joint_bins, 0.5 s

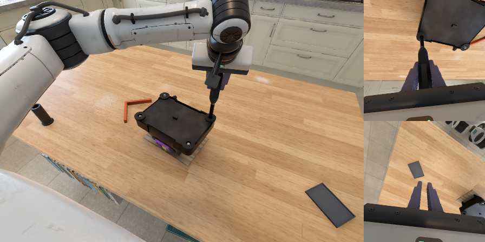R joints 70 68 -46 125 90 -103 33, 405 -288 289, 24 9 -97, -34 94 0, 16. L joints 93 27 -84 95 63 -91 79, 592 127 267, 50 12 -86, -23 97 0, 28. Torso joints 374. Base. Head 25 47. Camera 141 33 583, 62 29 -73, 42 -91 0

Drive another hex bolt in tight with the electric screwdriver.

128 128 128 128 128 128 128 31 127 127 128 125 127 129 126 36 128 128 128 128 128 128
